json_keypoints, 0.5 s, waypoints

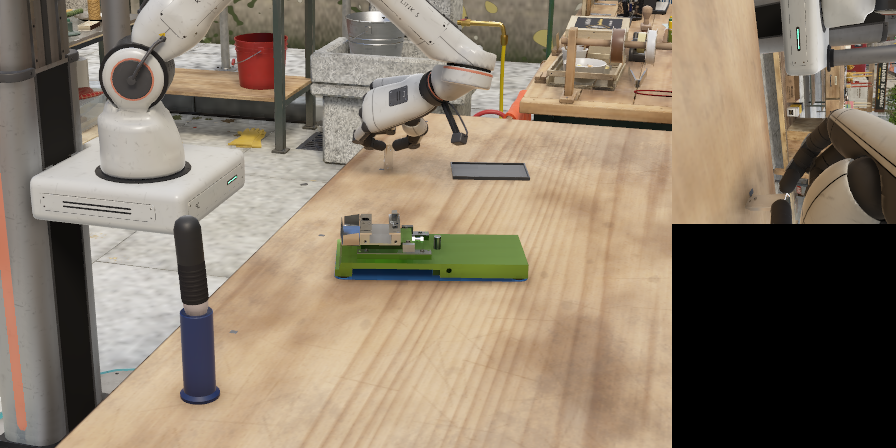R 434 306 811, -20 69 -69, -96 -28 0, 2, tips 25 49 155, 26 81 157, 10 63 91, -15 60 82, -31 58 74. Base. Camera 963 -1733 1415, -28 90 -34, 95 30 0
{"arm": {"points": [458.3, 222.9, 894.0, 444.6, 309.1, 811.0, 423.3, 303.0, 811.0], "thumb": [24.6, 48.5, 154.9], "index": [25.7, 80.8, 157.0], "middle": [9.5, 63.0, 91.4], "ring": [-14.6, 60.1, 81.6], "little": [-30.8, 58.5, 74.2]}, "base": [0.0, 0.0, 0.000]}

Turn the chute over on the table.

{"arm": {"points": [463.5, 207.2, 886.5, 448.8, 291.2, 801.5, 429.6, 285.6, 801.7], "thumb": [24.8, 52.8, 153.2], "index": [26.7, 76.7, 154.9], "middle": [9.5, 62.8, 91.7], "ring": [-14.9, 60.5, 81.2], "little": [-30.2, 58.2, 74.7]}}
